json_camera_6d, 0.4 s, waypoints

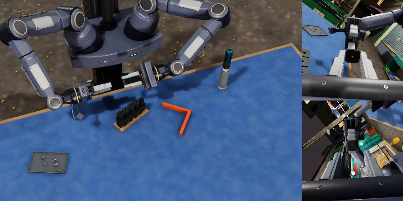R -178 -56 1727, 93 -27 24, -19 19 96, 42. L -106 -78 1745, -94 27 -22, -30 -95 9, 27. Base. Camera 1469, 1 -64 -77
{"right": {"position": [-0.178, -0.056, 1.727], "rotation": [0.305, 0.944, -0.128, -0.189, 0.192, 0.963], "gripper": 0.042}, "left": {"position": [-0.106, -0.078, 1.745], "rotation": [0.179, -0.152, -0.972, -0.298, -0.950, 0.093], "gripper": 0.027}, "base": [0.000, 0.000, 0.000]}

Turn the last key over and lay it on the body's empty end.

{"right": {"position": [-0.178, -0.057, 1.727], "rotation": [0.306, 0.943, -0.129, -0.189, 0.193, 0.963], "gripper": 0.042}, "left": {"position": [-0.094, -0.077, 1.749], "rotation": [0.178, 0.203, -0.963, -0.356, -0.899, -0.256], "gripper": 0.000}, "base": [0.000, 0.000, 0.000]}
